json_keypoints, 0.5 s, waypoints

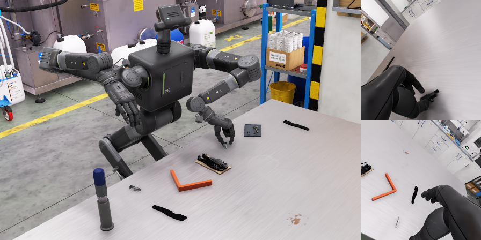R 323 -446 282, 0 0 -100, 100 0 0, 96, tips 15 -12 123, 21 106 124, 4 106 125, -13 107 122, -28 104 102. L 416 8 18, 13 10 -99, -77 -61 -16, 6, tips 15 -31 124, 15 -61 125, 6 -44 74, -9 -40 66, -21 -39 60. Base. Camera 1520 -1324 973, -65 62 -44, 71 70 -5
{"right": {"points": [323.6, -446.0, 401.8, 265.4, -445.6, 281.9, 381.4, -445.5, 281.7], "thumb": [15.0, -11.9, 123.1], "index": [21.1, 105.6, 124.2], "middle": [4.0, 106.2, 125.3], "ring": [-12.5, 106.7, 121.6], "little": [-28.2, 104.3, 102.2]}, "left": {"points": [400.5, -3.4, 136.4, 405.7, 0.3, 15.9, 425.8, 16.3, 20.1], "thumb": [14.6, -31.3, 124.2], "index": [15.5, -60.8, 125.1], "middle": [6.0, -44.0, 74.1], "ring": [-9.5, -40.3, 66.1], "little": [-21.2, -38.9, 60.1]}, "base": [0.0, 0.0, 0.000]}

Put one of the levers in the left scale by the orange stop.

{"right": {"points": [323.8, -445.9, 401.8, 265.6, -445.4, 281.9, 381.6, -445.3, 281.7]}, "left": {"points": [400.5, -3.3, 136.6, 408.1, 2.3, 16.5, 423.5, 14.6, 19.7], "thumb": [14.7, -39.5, 124.3], "index": [15.9, -53.5, 125.3], "middle": [6.0, -43.9, 74.1], "ring": [-9.5, -40.5, 66.1], "little": [-21.0, -38.9, 60.0]}, "base": [0.0, -0.1, 0.000]}
